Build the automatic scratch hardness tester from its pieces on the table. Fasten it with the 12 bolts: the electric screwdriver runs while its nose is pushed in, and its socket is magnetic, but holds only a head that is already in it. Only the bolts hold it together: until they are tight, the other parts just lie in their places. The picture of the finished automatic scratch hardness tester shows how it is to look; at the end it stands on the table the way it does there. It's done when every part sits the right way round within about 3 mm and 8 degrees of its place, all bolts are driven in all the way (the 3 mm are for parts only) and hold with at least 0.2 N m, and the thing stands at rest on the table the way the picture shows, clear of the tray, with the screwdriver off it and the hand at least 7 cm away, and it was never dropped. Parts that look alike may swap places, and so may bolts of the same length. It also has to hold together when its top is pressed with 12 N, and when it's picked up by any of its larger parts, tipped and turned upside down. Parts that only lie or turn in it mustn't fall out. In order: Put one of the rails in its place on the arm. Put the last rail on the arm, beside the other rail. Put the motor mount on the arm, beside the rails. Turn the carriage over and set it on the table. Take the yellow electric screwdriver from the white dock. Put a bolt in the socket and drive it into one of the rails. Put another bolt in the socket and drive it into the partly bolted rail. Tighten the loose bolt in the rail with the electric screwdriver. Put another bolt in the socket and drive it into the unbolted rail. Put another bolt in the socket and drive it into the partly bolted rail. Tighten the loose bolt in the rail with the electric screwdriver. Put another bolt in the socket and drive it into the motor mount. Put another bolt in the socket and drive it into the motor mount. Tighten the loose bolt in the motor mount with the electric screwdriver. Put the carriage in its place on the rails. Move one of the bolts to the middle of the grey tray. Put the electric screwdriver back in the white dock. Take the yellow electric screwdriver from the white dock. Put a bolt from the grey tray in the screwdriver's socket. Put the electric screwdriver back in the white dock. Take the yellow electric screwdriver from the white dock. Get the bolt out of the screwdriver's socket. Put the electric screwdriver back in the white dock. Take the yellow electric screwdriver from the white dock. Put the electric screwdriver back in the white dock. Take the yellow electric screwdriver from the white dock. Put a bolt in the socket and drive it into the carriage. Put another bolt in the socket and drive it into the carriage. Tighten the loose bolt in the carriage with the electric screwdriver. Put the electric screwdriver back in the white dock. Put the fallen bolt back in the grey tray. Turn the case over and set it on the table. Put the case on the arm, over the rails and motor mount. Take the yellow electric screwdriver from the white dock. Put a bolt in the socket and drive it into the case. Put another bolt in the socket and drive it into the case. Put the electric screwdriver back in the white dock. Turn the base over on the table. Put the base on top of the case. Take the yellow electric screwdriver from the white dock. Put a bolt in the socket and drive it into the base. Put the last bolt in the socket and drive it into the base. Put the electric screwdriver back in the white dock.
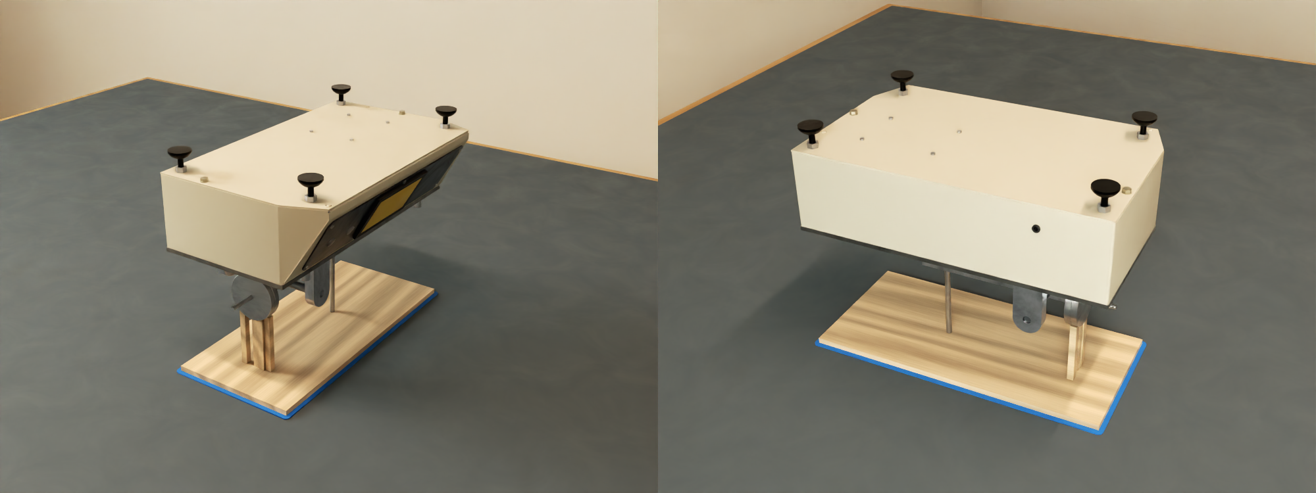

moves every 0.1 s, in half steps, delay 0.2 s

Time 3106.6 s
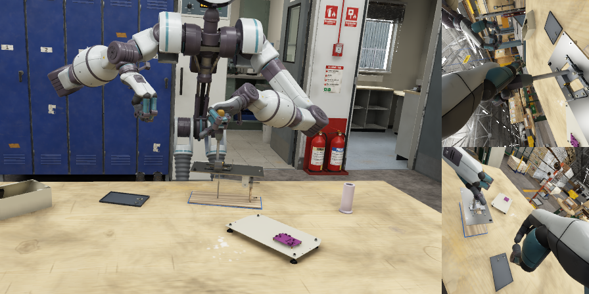C514 R434559584500600500565500424000t524546633i527571636m509554592e334537674 L504561576519540410596512525000t584382598i531457585m507455574e607568697

L500510498
hold
L500508500
hold
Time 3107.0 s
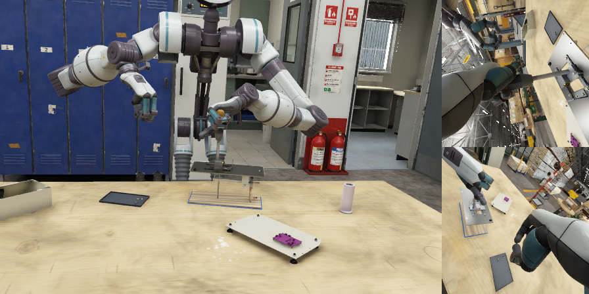C514 R434559584500600500565500424000t524546633i527571636m509554592e334537674 L504561576519540410596512525000t584382598i531457585m507455574e607568697

hold
hold
hold
hold
